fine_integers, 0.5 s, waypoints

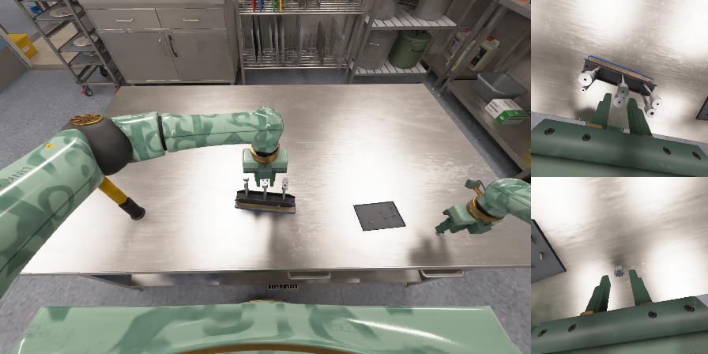R 360 -571 800, 0 0 -100, 0 -100 0, 33. L 455 1 924, 0 0 -100, 1 -100 0, 28. Base. Head 0 55. Camera 116 0 1432, 57 0 -82, 0 -100 0
36023,-57076,80015,-31401,29,1,3294,45537,112,92371,-31412,-206,69,2801,0,0,0,-3,9584

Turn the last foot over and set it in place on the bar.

36117,-57083,78502,-31401,30,1,3294,45327,-182,95260,-32618,-203,66,2801,14,-24,5,4,9588
